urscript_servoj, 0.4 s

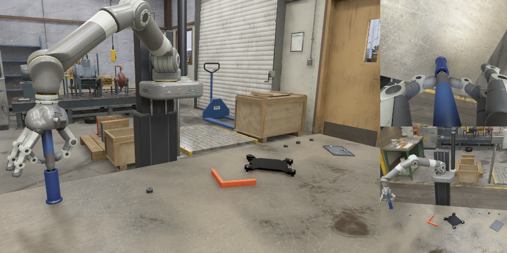R joints 41 60 -25 71 9 60 -12, 453 -576 134, 0 -7 -100, 30 -95 7, 23, tips 0 -26 157, 30 95 177, 0 20 160, -30 95 176. Torso joints 815. Base. Camera 1361 -598 426, -85 48 -22, 49 87 0
servoj([0.7132, 1.0402, -0.4303, 1.2323, 0.1491, 1.0504, -0.2113])
rq_move(217)
set_thumb([0.000, -0.026, 0.157])
set_index([0.030, 0.095, 0.177])
set_middle([0.000, 0.020, 0.160])
set_ring([-0.030, 0.095, 0.176])
set_torso([0.815])
set_base([0.000, 0.000, 0.0000])

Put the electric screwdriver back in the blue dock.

rq_move(201)
set_thumb([0.000, -0.032, 0.158])
set_index([0.030, 0.100, 0.174])
set_middle([0.000, 0.026, 0.160])
set_ring([-0.030, 0.100, 0.174])
set_base([0.000, 0.000, -0.0001])
